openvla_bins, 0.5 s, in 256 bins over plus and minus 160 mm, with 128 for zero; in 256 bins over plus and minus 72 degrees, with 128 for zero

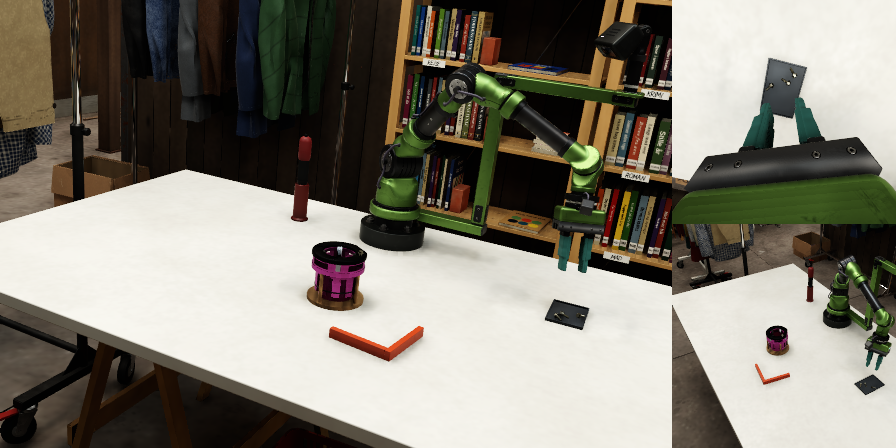R 503 88 1515, -9 99 12, -100 -10 0, 32. Camera 633, 9 -94 -32

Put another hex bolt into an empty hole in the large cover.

135 135 117 122 186 148 87
